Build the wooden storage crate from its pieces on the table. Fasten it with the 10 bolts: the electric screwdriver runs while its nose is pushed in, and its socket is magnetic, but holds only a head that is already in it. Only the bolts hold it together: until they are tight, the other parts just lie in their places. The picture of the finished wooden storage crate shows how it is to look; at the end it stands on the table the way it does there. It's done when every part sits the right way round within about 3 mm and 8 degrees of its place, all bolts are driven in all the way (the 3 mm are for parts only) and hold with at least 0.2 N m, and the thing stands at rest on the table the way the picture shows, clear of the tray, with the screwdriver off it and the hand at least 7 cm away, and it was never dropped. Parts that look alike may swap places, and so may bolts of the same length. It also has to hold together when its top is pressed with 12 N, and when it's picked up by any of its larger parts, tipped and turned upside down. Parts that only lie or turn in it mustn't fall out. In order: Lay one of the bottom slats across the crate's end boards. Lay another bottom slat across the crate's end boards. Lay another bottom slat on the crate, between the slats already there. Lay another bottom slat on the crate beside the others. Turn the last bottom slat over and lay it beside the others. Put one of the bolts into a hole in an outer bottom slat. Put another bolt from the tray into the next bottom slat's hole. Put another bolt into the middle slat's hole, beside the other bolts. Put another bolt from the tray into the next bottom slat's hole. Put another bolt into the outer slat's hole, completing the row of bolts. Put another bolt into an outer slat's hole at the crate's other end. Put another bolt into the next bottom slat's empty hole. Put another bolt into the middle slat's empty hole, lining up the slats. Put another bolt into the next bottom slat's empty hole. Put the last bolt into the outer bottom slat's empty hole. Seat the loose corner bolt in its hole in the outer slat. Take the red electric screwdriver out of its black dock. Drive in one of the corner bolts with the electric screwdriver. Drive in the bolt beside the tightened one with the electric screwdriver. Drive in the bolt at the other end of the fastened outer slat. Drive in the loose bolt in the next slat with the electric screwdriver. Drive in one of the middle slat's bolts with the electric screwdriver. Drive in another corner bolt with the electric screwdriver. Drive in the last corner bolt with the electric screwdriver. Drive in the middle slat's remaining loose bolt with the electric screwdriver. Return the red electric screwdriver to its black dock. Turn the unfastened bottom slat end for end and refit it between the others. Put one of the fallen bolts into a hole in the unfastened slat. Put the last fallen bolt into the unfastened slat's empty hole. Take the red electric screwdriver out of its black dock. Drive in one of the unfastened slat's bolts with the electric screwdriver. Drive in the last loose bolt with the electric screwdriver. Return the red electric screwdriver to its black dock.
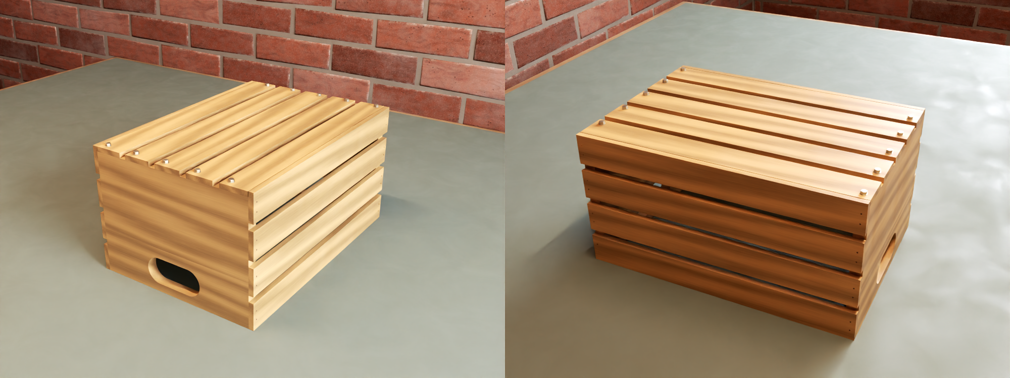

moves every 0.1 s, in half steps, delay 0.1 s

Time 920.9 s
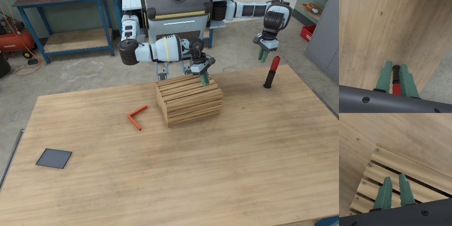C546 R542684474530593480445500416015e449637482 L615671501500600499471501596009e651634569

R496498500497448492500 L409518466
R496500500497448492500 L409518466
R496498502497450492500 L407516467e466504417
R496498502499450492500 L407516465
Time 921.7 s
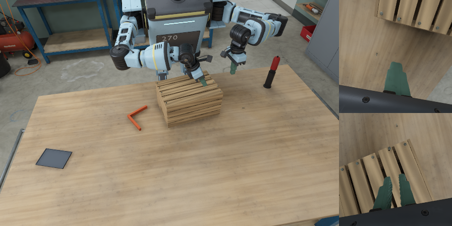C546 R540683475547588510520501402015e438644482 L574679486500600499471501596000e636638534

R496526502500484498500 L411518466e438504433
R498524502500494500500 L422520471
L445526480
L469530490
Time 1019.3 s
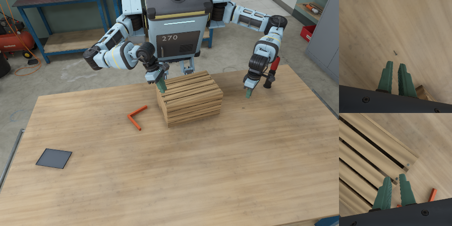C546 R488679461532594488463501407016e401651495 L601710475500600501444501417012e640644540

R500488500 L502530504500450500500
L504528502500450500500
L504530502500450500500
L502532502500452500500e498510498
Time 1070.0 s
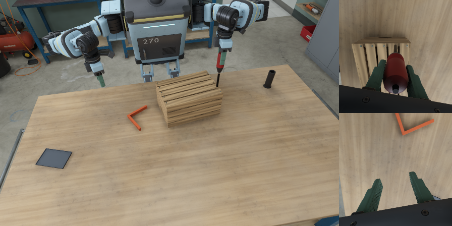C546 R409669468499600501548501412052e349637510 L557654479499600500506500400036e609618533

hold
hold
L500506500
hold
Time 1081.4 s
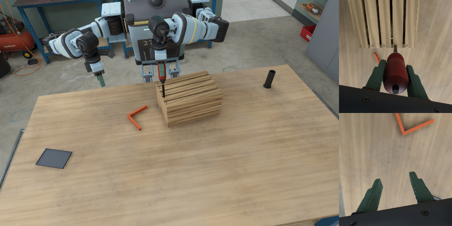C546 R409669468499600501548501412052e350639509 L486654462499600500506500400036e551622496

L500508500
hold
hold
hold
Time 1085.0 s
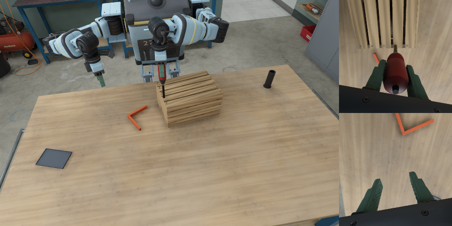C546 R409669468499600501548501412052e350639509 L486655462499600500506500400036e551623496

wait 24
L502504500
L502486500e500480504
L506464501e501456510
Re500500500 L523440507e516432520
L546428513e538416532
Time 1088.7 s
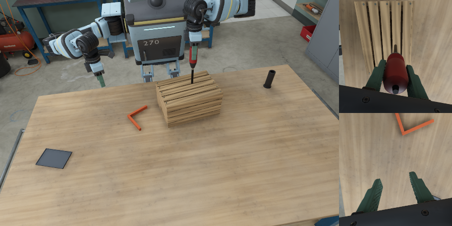C546 R409669468499600501548501412052e350639509 L525641473499600500506500400036e584604515

L596494527
L596496527
L598498527
L598496527e553518560
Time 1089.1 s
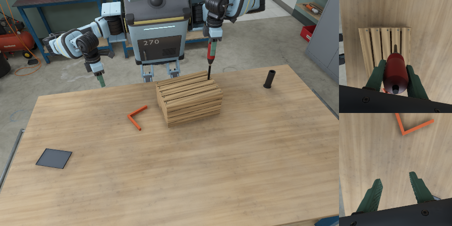C546 R409669468499600501548501412052e350639509 L547640479499600500506500400036e599605528

L598496527
L596494527
L596496527
L598496527
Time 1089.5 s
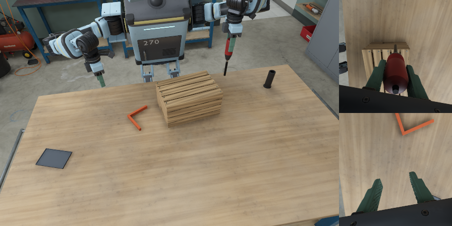C546 R409669468499600501548501412052e350639509 L569640485499600501506501400036e611611541

L598496527
L598496529e524520554
L598496527
L596496527e517516546
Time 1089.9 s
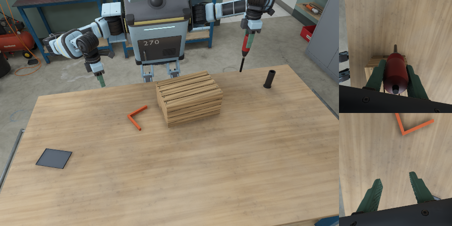C546 R410669468499600501548501412052e350639509 L591640491499600501506501400036e618616554

L594496525e514506547
L587498524e509498543
L567498518
L544496513e502496520
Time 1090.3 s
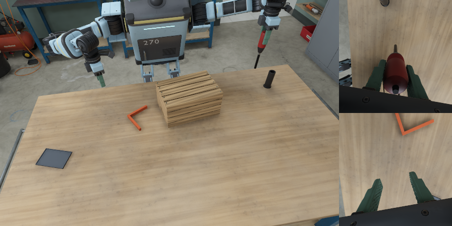C546 R410669468499600501548501412052e350639509 L609640496499600501506501400036e621619564

L523496505
hold
hold
hold
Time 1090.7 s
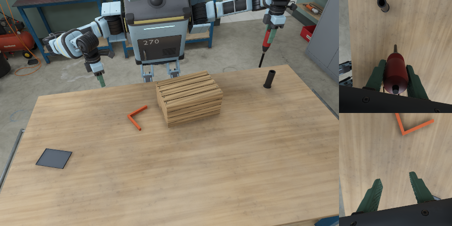C546 R410669468499600501548501412052e350639510 L615639498500600501506501400036e621618566

hold
R500502500 L500500500
Re498492502 Le501490506
Le501482508
R498498500 L498494500
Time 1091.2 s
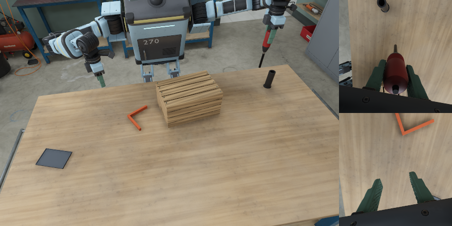C546 R410669468499600501548501412052e350638510 L615639498500600501506501400036e621618567

hold
hold
hold
hold
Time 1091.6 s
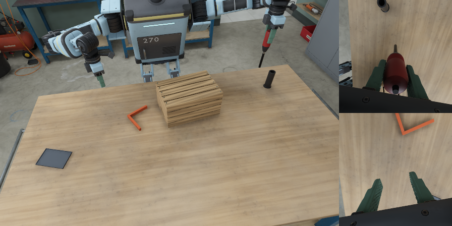C546 R409669468499600501548502412052e349636511 L615639498500600501506501400036e621616567

hold
L500498500
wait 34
L509504507
L522512518
L540522532
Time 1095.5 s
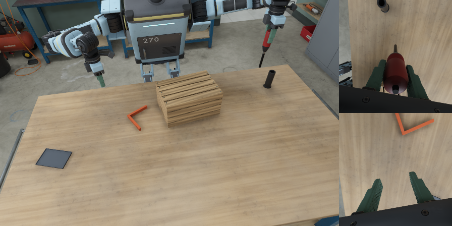C546 R409669468499600501548501412052e349636511 L616640498500600501506501400036e621617568

L555530542
L564536549
L566538551
L566538551
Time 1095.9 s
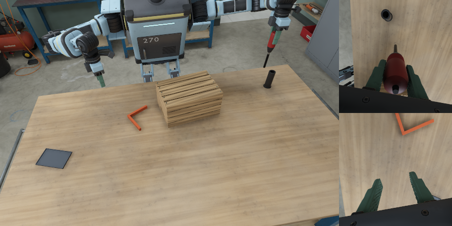C546 R409669468499600501548501412052e349636511 L627647507499600501506501400036e623624576

R500500500 L566538551500500498500
L564540549
L560538545e496520539
L542534533
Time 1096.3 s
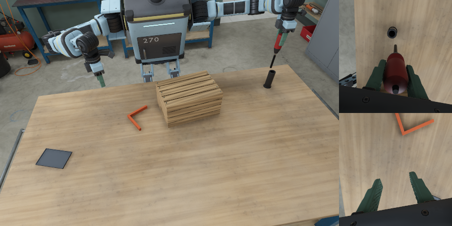C546 R409669468499600501548501412052e349636511 L642656518500600500506500400036e624633586

L520532516
L507524505
hold
hold
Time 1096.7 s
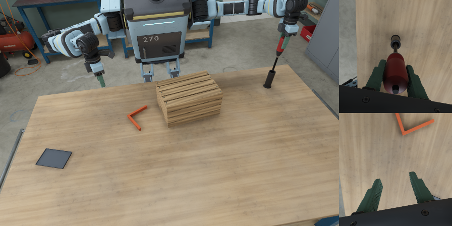C546 R410669468499600501548502412052e349635511 L648663523500600501506501400036e623635590

hold
hold
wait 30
L500508500
L502524502
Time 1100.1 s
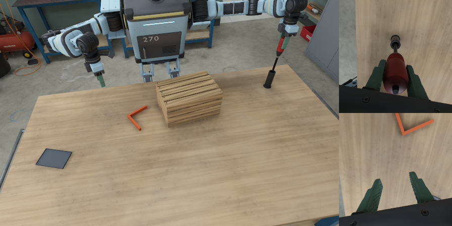C546 R410669468499600501548501412052e349635511 L648663523500600501506501400036e623635590

L502540502
L500550502
L500556502
L500554500
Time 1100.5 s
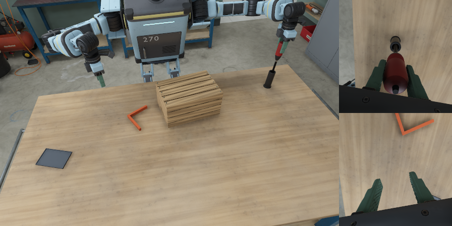C546 R410669468499600501548501412052e349635511 L648671523500600501506501400036e623637593

L498554500
L498556500
L500550500
L500538500
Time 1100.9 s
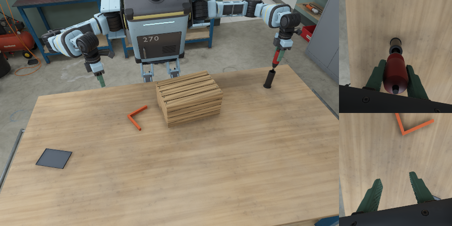C546 R409669468499600501548501412052e349635511 L648684523500600501506501400036e622639595

L500528502
L500518502
L500512500
L498508500
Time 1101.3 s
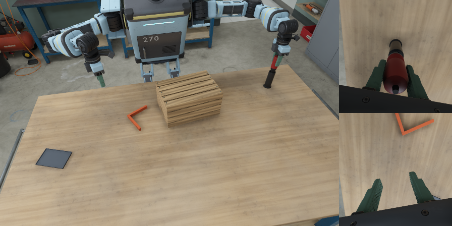C546 R410669468499600501548501412052e349635511 L648692523500600501506501400036e622639596

L500506500
L500504502
L500502502
hold
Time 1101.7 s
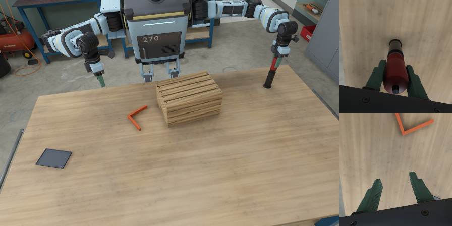C546 R409669468499600501548501412052e349635511 L648693523500600500506500400036e622639596

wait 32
L500502502
L500504502502500500526
hold
L502502500
hold
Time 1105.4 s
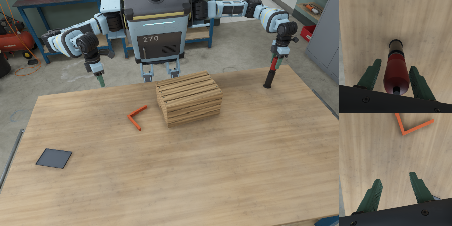C546 R409669468499600501548501412052e349635511 L648694523500600501506501400060e622639596

L500496500
L498482500
L498464500
L500442500
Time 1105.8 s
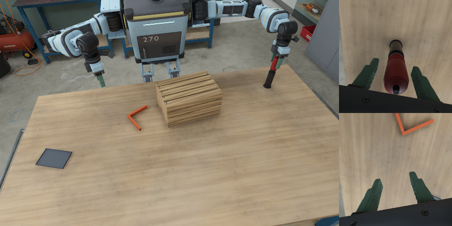C546 R409669468499600501548501412052e349635511 L648692523500600501506501400062e622639595

L502426500
L502420500
L500426500
L500446498
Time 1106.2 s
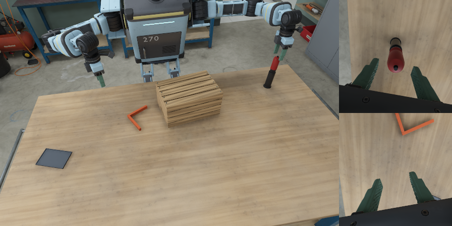C546 R409669468499600501548501412052e349635511 L648677523501600500506500400062e622637594

L500466498
L500484500
hold
hold
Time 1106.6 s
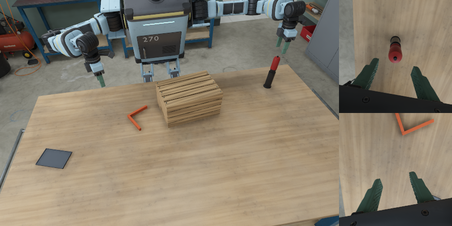C546 R409669468499600501548501412052e349635511 L648669523500600501506501400062e623635592

hold
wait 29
R506498501
R524492501
R548484500
